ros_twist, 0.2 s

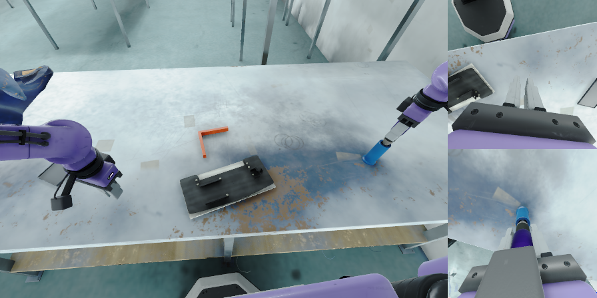R 491 -631 156, 3 1 -100, 50 -87 0, 37. L 399 249 152, 0 1 -100, 42 91 1, 14. Base. Camera 125 -11 635, 61 -8 -78, -14 -99 0

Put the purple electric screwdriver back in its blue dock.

right_twist: {linear: {x: 0.001, y: 0.001, z: -0.019}, angular: {x: 0.00, y: 0.00, z: 0.00}}
right_gripper: {position: 0.001}
left_twist: {linear: {x: 0.000, y: 0.000, z: 0.000}, angular: {x: 0.00, y: 0.00, z: 0.00}}
left_gripper: {position: 0.014}
cmd_vel: {linear: {x: 0.000, y: 0.000}, angular: {z: 0.00}}
